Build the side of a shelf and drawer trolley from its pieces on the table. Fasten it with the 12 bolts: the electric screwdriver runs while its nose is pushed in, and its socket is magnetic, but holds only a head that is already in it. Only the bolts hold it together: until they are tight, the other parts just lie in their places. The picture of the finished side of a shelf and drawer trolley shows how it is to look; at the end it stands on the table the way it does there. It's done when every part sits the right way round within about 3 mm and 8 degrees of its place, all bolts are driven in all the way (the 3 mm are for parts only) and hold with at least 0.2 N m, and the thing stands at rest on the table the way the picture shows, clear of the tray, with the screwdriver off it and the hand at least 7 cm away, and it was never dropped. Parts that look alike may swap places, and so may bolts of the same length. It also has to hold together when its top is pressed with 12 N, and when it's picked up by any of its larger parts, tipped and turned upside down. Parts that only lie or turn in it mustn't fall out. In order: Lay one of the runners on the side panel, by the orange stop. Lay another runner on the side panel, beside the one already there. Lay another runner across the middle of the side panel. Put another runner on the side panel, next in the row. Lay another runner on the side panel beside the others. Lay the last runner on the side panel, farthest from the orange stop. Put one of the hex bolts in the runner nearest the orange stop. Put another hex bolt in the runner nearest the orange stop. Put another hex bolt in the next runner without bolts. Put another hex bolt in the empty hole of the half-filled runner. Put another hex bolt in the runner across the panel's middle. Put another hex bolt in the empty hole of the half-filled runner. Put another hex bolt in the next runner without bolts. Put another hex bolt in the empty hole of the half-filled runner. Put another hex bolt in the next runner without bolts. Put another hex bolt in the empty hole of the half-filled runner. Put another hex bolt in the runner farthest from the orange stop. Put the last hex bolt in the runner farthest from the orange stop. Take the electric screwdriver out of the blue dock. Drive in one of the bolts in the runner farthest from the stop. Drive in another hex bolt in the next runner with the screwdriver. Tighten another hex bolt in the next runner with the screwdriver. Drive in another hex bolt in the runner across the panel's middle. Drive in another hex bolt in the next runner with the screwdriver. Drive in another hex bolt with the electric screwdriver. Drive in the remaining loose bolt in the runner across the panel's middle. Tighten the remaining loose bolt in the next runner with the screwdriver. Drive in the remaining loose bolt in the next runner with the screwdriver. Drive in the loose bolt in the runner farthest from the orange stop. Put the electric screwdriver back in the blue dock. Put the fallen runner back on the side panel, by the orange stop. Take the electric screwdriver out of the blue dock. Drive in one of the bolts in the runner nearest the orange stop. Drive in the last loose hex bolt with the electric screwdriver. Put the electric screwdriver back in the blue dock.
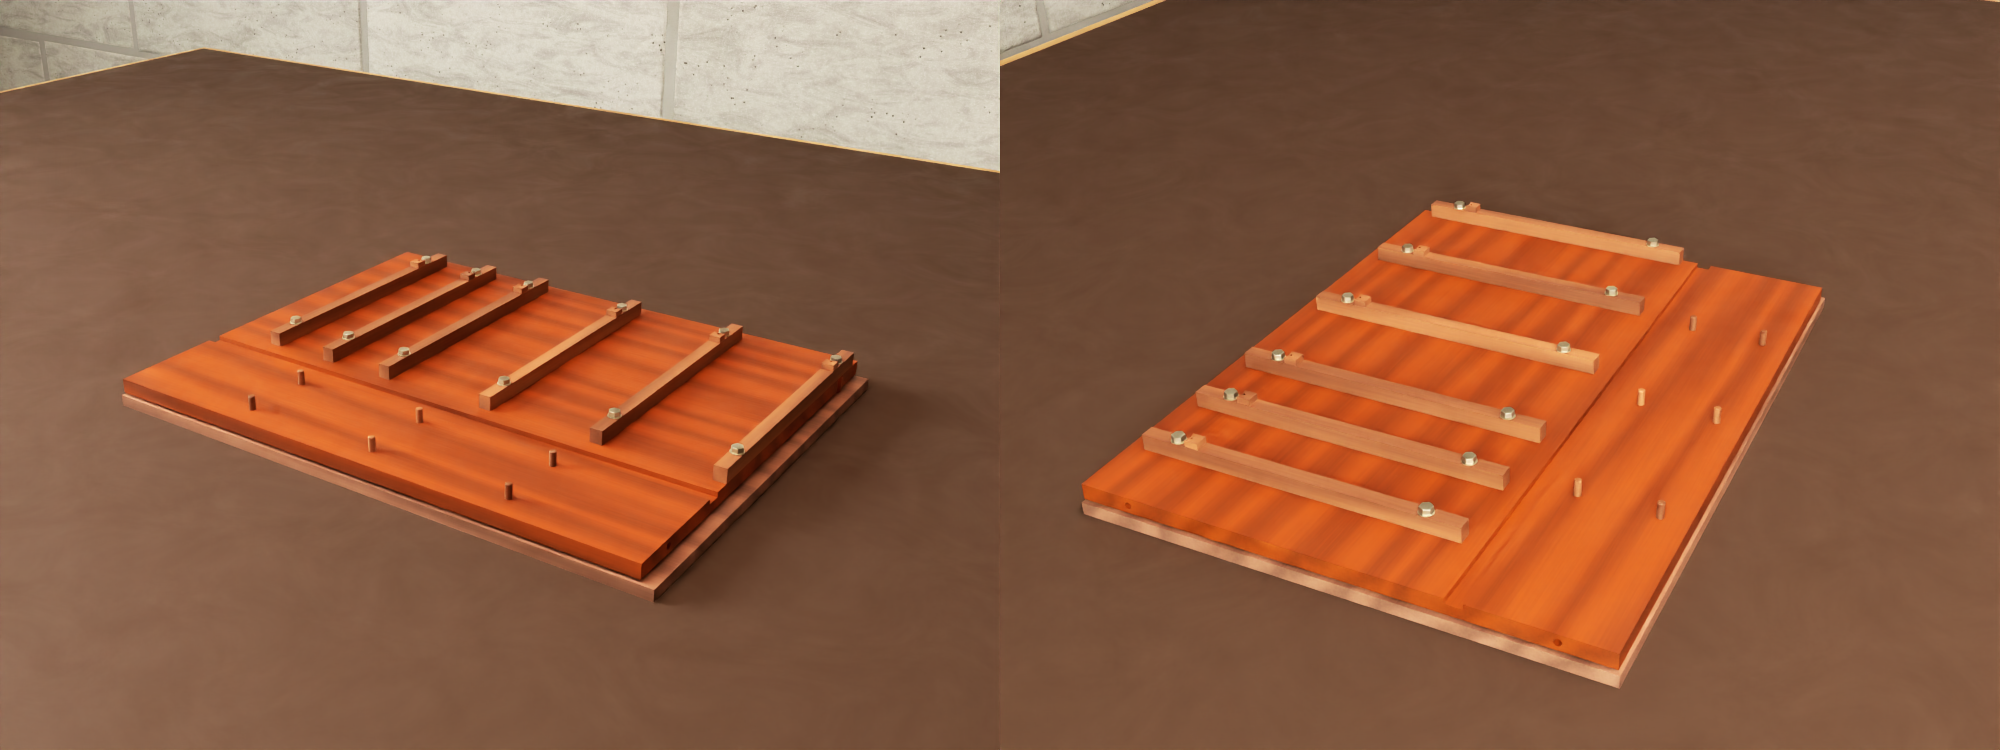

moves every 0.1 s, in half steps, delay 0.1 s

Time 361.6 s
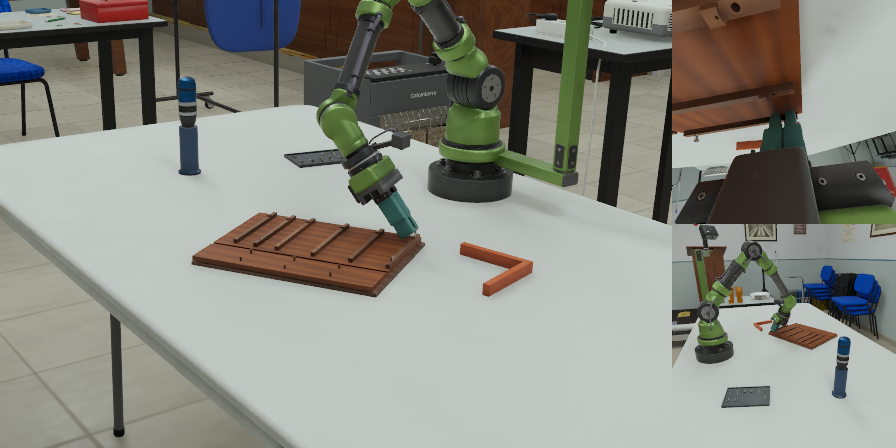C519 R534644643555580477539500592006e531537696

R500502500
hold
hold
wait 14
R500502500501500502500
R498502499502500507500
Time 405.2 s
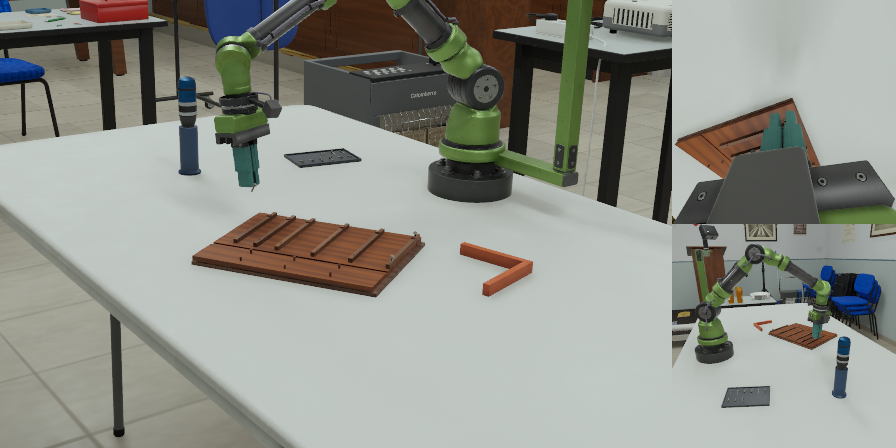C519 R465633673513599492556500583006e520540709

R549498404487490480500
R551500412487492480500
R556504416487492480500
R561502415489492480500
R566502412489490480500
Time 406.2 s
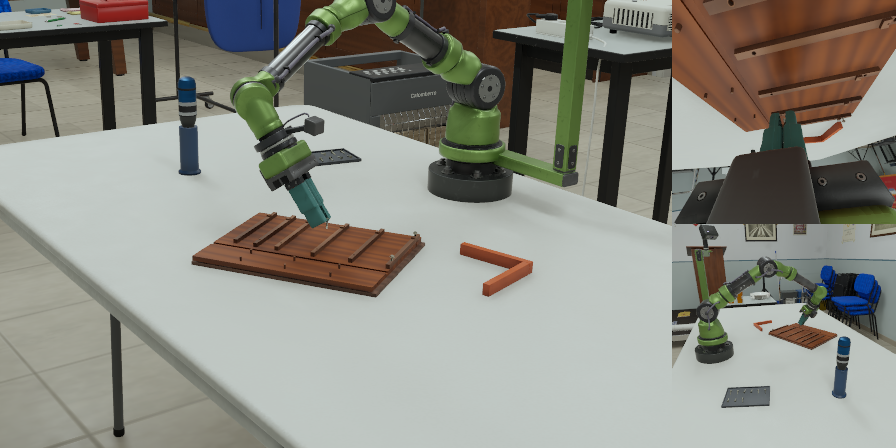C519 R500635626553582478540499592006e516554691

R530522473496498493500
R513514489
R503504497498500499500
hold
R499500502
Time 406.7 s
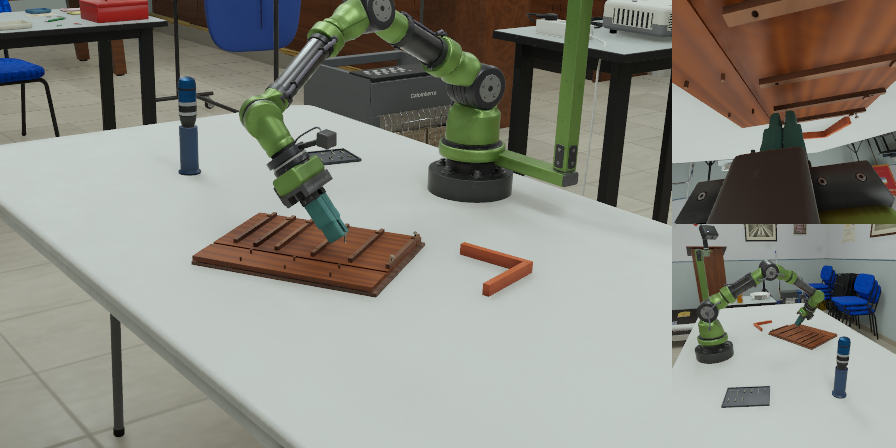C519 R504638622556580476539500592006e516557690

hold
hold
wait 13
R504504499
R514514495
R518518495
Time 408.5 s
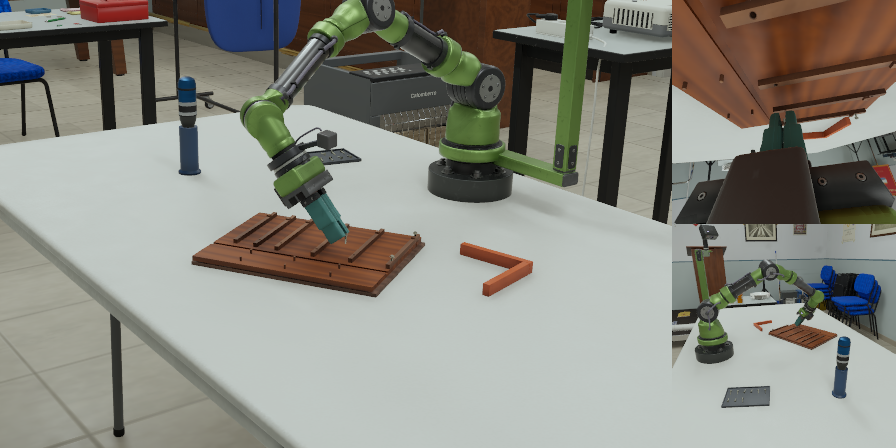C519 R505639622556580476539500592006e516557690

R516516496
R511510497499500502500
hold
hold
hold
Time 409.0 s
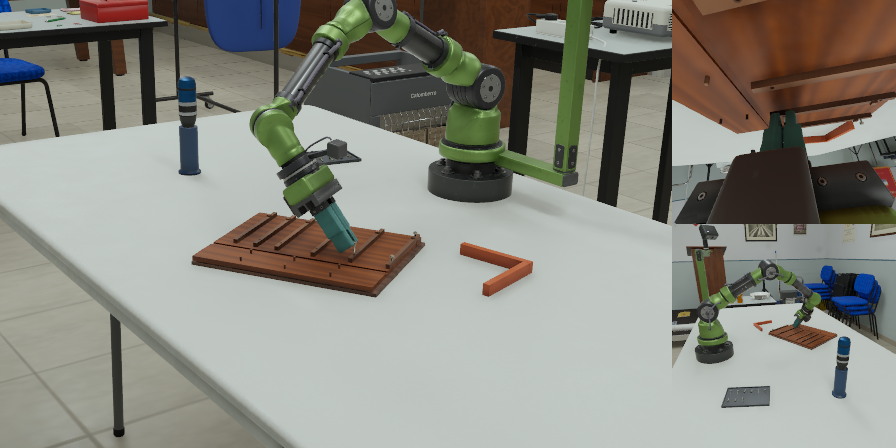C519 R508642621555580476539501592006e517556689

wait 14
R500506500
R500510500
R500508500
hold
hold
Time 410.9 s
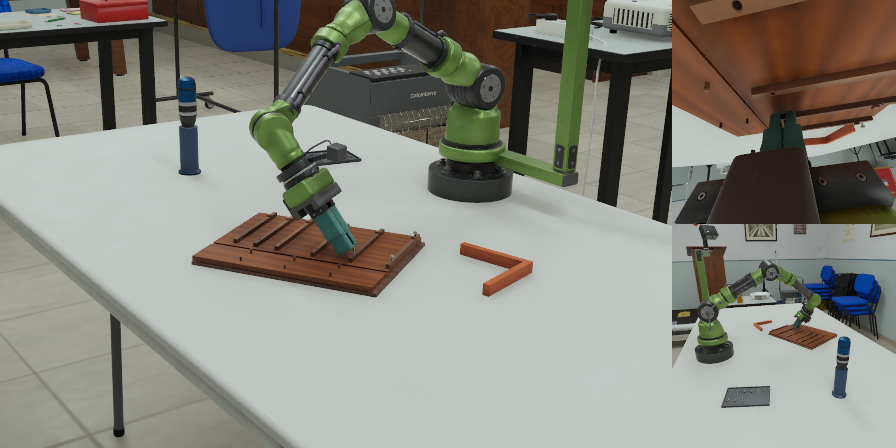C519 R508643621555580476539501592006e516557689

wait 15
R500502500
R500506500
hold
hold
hold
hold
hold
hold
hold
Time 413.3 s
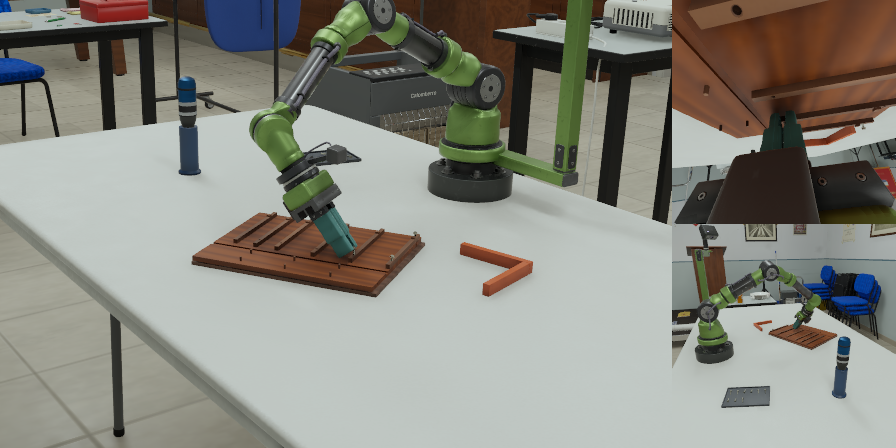C519 R508644621555580476539501592006e516557688

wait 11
R500500500501500502500
R501500498504500507500
R501500496504500507500
R501502498502500507500
hold
R500500500502500501514
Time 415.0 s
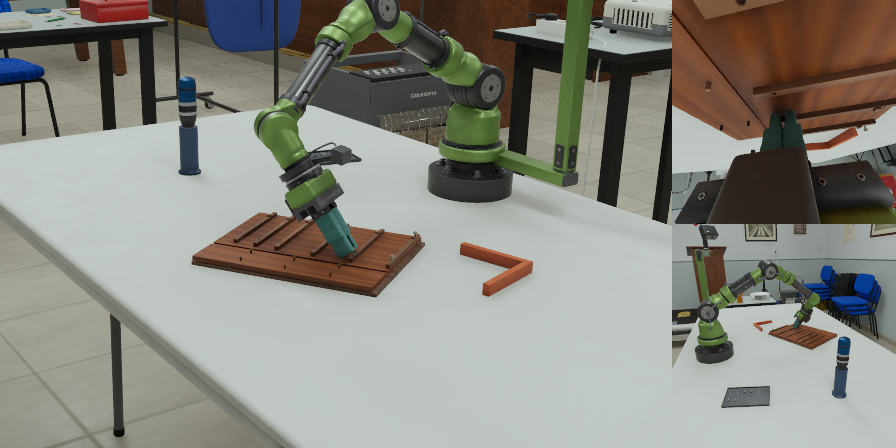C519 R508644621551583478539500592006e518556687

R500500500500500500506
R500500500
hold
hold
hold
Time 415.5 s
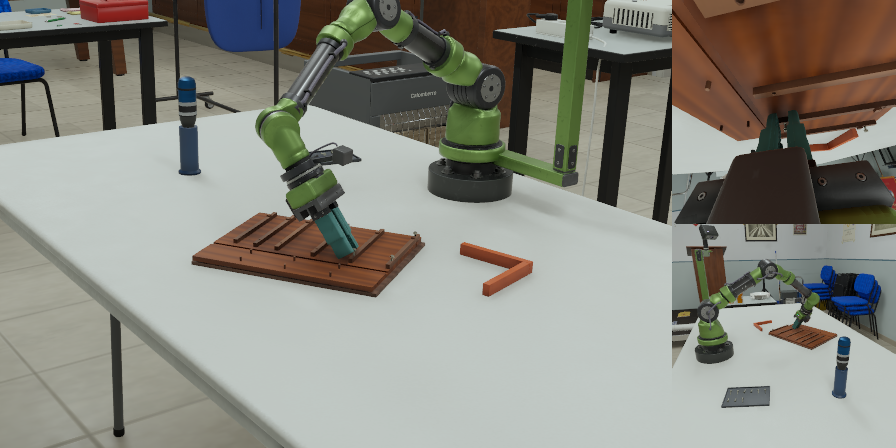C519 R508644621551584478539500592012e518556687

hold
hold
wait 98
R500496500
R500488500
R500480500
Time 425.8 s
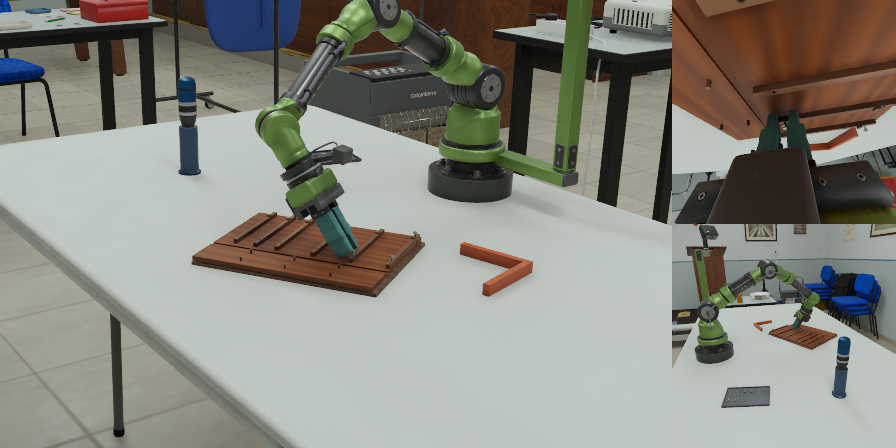C519 R508643621550584478539501592012e518555688

R500474500e502490509
R497470503502502501500
R484470514501512502500
R471476529502520507500
R462488541506528510500
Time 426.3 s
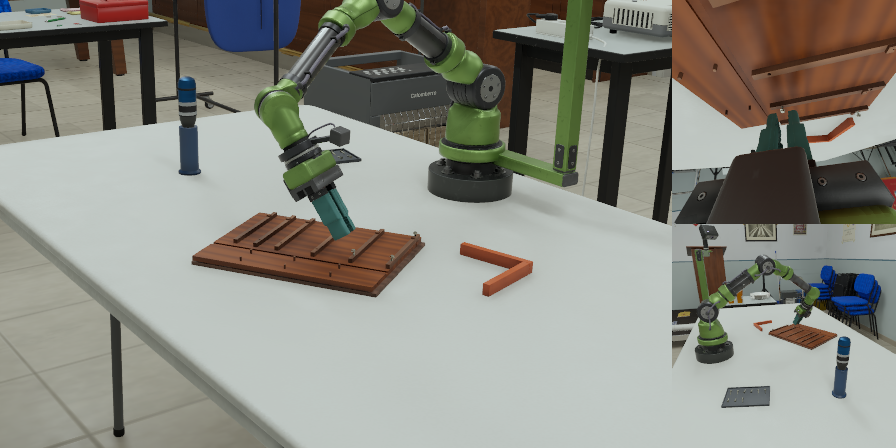C519 R504636624546585475546501589012e520549692

R458498547508534510500
R456502548508536510500
R455502550508536508500
R457500552508536508500
R458500553508536508504
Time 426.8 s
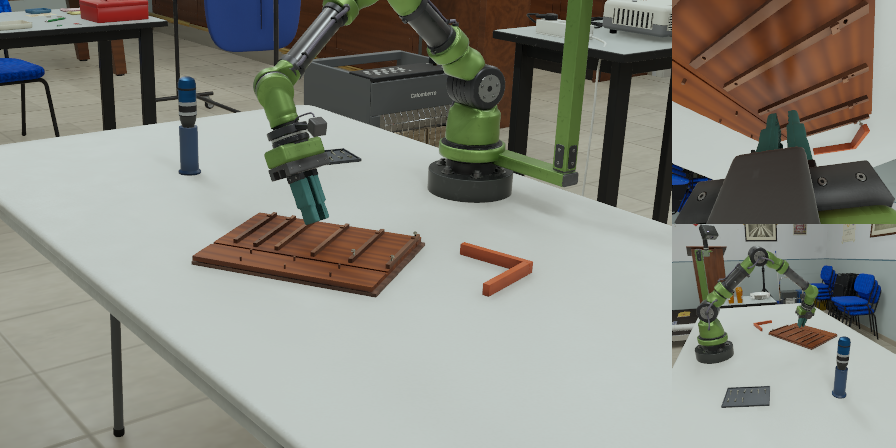C519 R492636638529591469573500569012e524541699

R462500554510536509500
R464500556511536507500
R466498557511534507500
R468498556511536505497
R471500552511536505500
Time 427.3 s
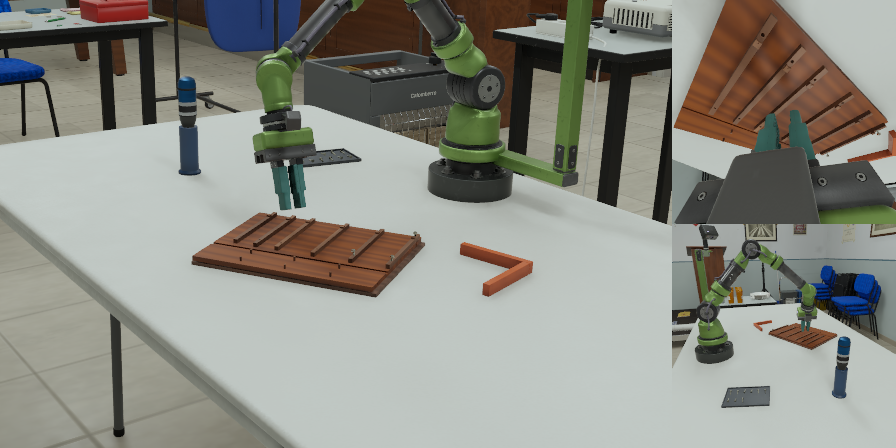C519 R483636652514594470590501543016e528536703

R473500553512536503500
R477502554513536504500
R479502554513534504500
R481502555512534501500
R481500555512536501500
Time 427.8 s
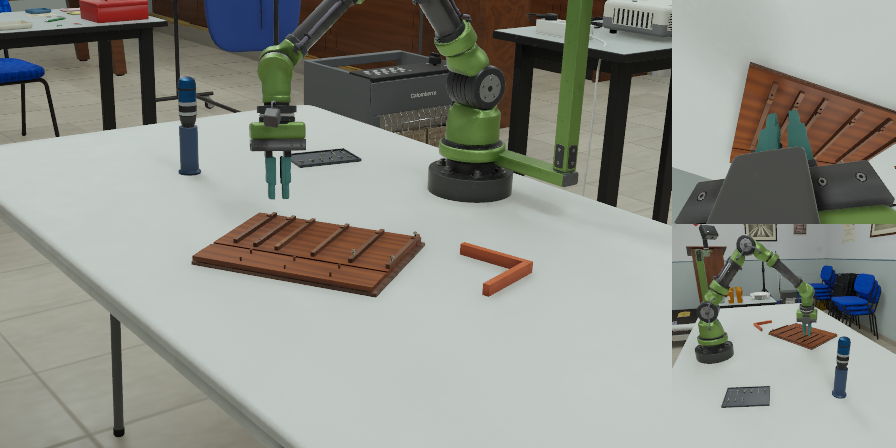C519 R477636666502598478599500511013e532533704

R481500555513536499500
R482500557513536499504
R484500558513536497500
R485500556513536497500
R487502556513534497500
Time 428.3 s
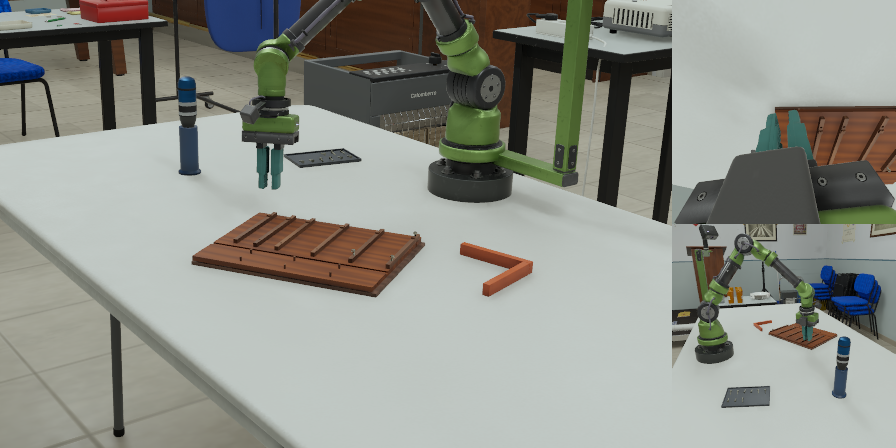C519 R472636684497600492596500473013e534532704

R491504556511534497504e495502503
R493504554512536495497
R495502555512536493500
R497500555510536492500
R501500558510536494500
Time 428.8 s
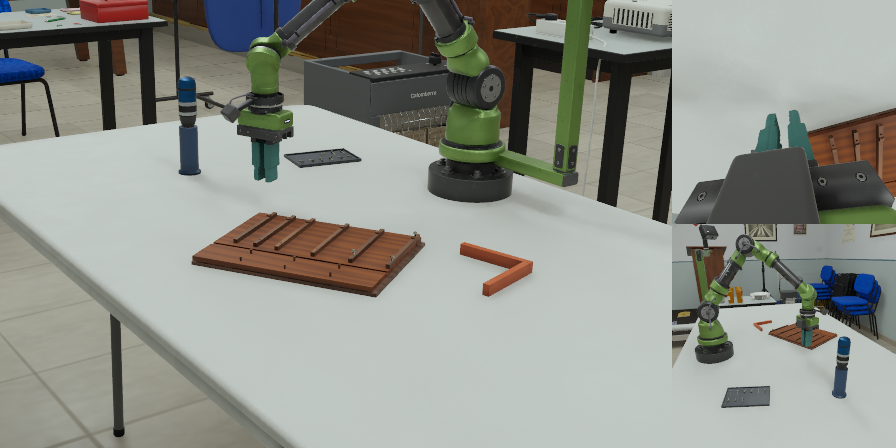C519 R470636697501600502584500446014e532533704

R501500558510536492500
R503500557508536492500
R504498553508536492500
R507498552507534489505
R508498554507534489500
